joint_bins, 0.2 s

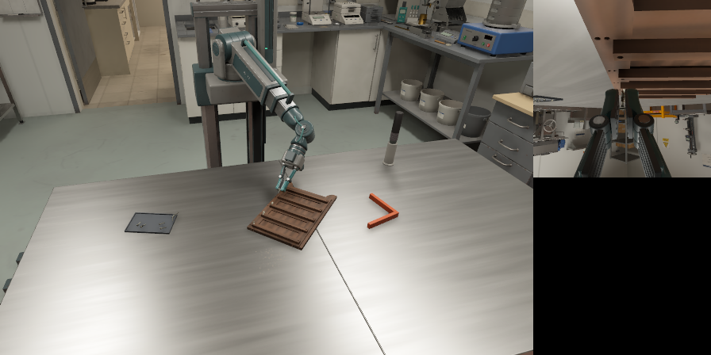R joints -23 65 35 35 -57 -58 -86, 618 61 51, 54 -54 -65, 69 72 -3, 6. Torso joints 689. Base. Camera 1616 -243 773, -81 20 -55, 24 97 0

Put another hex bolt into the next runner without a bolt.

128 127 128 128 128 128 129 0 128 128 128 128
